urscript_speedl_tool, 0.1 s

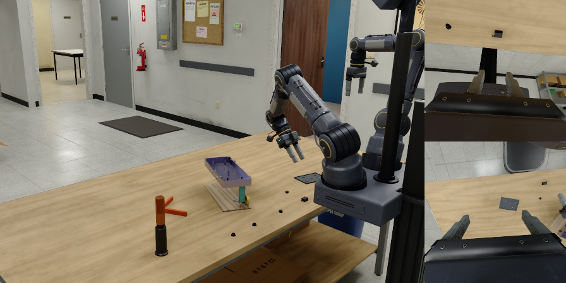R 685 335 2000, -1 100 0, -73 -1 -69, 110. L 391 599 1780, 45 79 -42, 70 -2 71, 44. Base. Camera 793, 0 28 96, 100 -1 0

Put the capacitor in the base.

speedl(in_tool([0.000, 0.000, 0.000, 0.00, 0.00, 0.00]), a=5) # right
rq_move(0) # right
speedl(in_tool([0.088, 0.014, 0.177, 0.01, -0.62, 0.00]), a=5) # left
rq_move(161) # left
set_base([0.000, 0.000, 0.00])
